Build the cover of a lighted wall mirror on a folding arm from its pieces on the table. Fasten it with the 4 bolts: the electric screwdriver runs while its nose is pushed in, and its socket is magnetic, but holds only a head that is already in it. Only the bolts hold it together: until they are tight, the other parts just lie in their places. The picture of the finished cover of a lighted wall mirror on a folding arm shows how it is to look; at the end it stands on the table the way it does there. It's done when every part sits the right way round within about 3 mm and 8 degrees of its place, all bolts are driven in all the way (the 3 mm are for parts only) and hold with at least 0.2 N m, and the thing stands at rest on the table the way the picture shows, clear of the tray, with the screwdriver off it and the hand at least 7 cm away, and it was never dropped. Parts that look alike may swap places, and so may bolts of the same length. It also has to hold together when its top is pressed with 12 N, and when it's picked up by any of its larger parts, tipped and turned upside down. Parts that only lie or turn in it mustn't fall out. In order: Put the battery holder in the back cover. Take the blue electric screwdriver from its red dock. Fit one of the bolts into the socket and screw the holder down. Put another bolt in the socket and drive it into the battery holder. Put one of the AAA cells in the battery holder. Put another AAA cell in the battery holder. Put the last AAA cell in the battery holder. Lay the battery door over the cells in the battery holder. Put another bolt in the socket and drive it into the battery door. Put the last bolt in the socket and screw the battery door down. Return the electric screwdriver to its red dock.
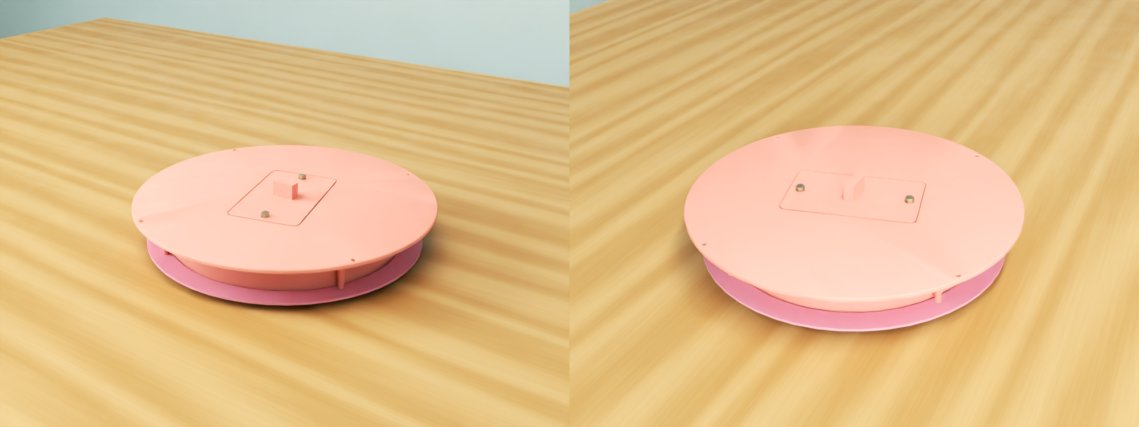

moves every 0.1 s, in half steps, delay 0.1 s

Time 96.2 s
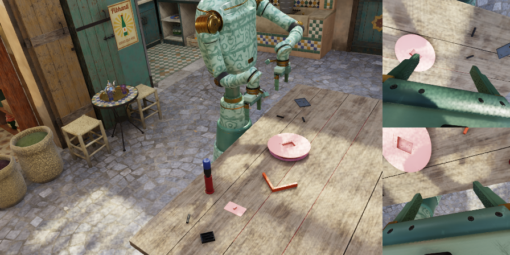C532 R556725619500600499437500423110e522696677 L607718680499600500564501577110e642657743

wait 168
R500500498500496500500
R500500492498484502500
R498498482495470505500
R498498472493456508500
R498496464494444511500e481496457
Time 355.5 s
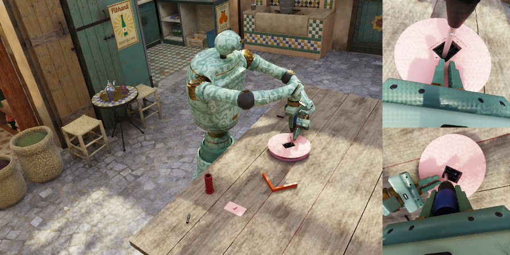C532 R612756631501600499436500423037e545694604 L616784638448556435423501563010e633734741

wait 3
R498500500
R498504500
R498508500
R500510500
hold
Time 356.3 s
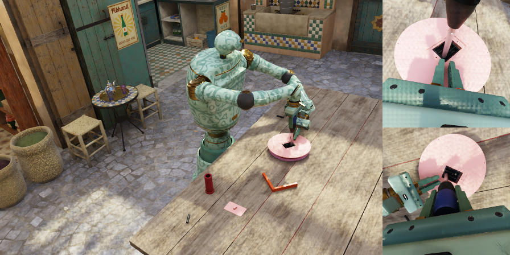C532 R612756631501600499436500423037e545694604 L616784638448556436423501563010e633734741

R498508500
R498508500
R498510500
hold
hold
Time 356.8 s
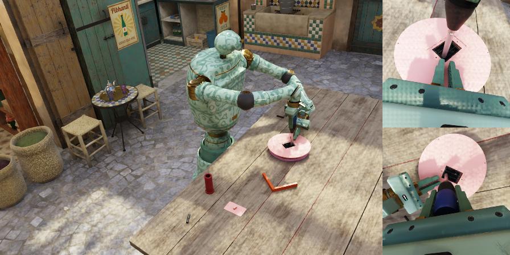C532 R612757631501600499436500423037e545695604 L615784638448556436423501563010e633734741

R500510500
hold
R498510500
hold
R498512500
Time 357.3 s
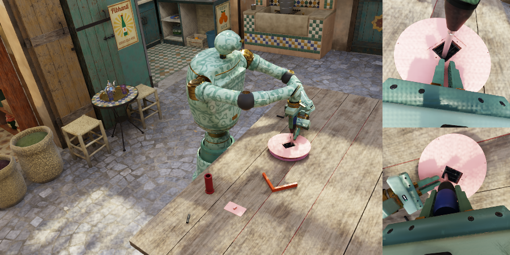C532 R612757631501600499436500423037e545695604 L615784638448556436423501563010e633734741

hold
hold
hold
hold
hold
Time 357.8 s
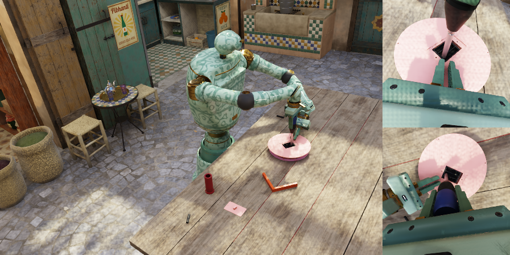C532 R612757631501600499436500423037e545695604 L615784638448556436423501563010e633734741

hold
hold
R500512500
hold
hold
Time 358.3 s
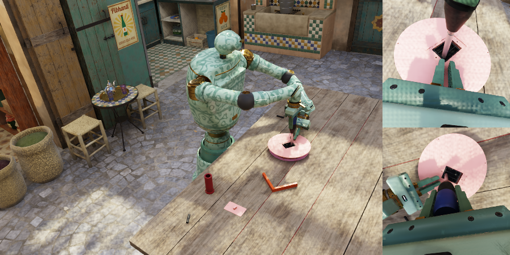C532 R612757631501600499436500423037e545695604 L615784638448556436423501563010e633734741

hold
hold
hold
hold
R498512500
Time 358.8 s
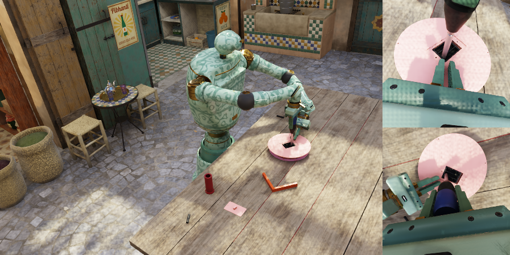C532 R612757631501600499436500423037e545695604 L615784638448556436423501563010e633734741

hold
hold
hold
hold
hold
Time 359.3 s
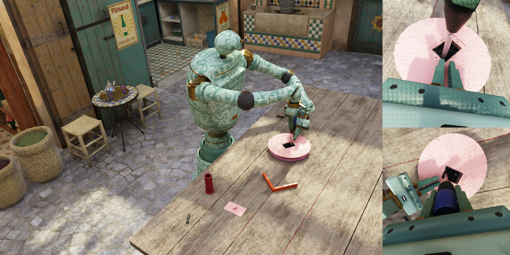C532 R612758631501600499436500423037e545695604 L615784638448556436423501563010e633734741

hold
hold
hold
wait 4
R500508500
R500506498
